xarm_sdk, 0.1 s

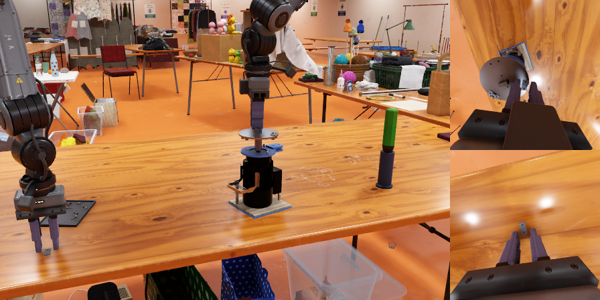R 246 -451 776, 0 1 -100, -27 -96 -1, 24. L 284 87 975, 0 -1 -100, -86 52 0, 20. Base. Camera 1160 -602 1236, -79 53 -29, 56 83 -1
right.set_servo_cartesian([246.1, -451.5, 776.1, -179.6, 0.1, -15.7])
right.set_gripper_position(213)
left.set_servo_cartesian([284.2, 87.3, 975.0, -179.8, -0.6, -121.1])
left.set_gripper_position(183)
base.move(0.0, 0.0, 0.0)

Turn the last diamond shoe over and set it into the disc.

right.set_servo_cartesian([246.1, -451.2, 773.6, -179.9, 0.1, -15.7])
left.set_servo_cartesian([284.2, 87.2, 980.0, -179.8, -0.6, -121.1])
left.set_gripper_position(242)
base.move(0.1, -0.2, 0.0)
